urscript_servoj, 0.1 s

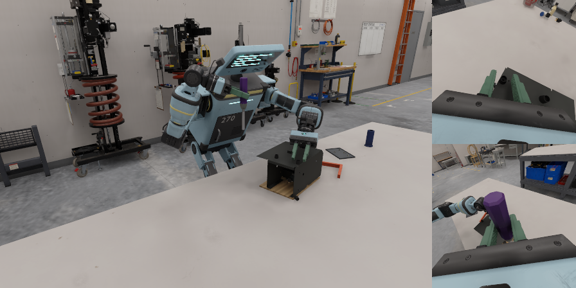R joints 94 44 -7 100 -87 88 -12, 558 -281 443, 54 76 -38, 82 -58 0, 27. L joints 107 10 -73 67 -101 43 -8, 683 -100 177, 40 -71 -58, -87 -49 1, 33. Torso joints 362. Base. Camera 1352 -924 624, -79 50 -35, 54 84 -4
servoj([1.6379, 0.7705, -0.1208, 1.7398, -1.5129, 1.5363, -0.2126]) # right
rq_move(192) # right
servoj([1.8670, 0.1717, -1.2782, 1.1769, -1.7565, 0.7563, -0.1456]) # left
rq_move(178) # left
set_torso([0.362])
set_base([0.000, 0.000, 0.0000])

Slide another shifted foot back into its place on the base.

servoj([1.6389, 0.7710, -0.1209, 1.7402, -1.5127, 1.5364, -0.2109]) # right
rq_move(255) # right
servoj([1.8589, 0.1736, -1.2818, 1.1808, -1.7625, 0.7494, -0.1447]) # left
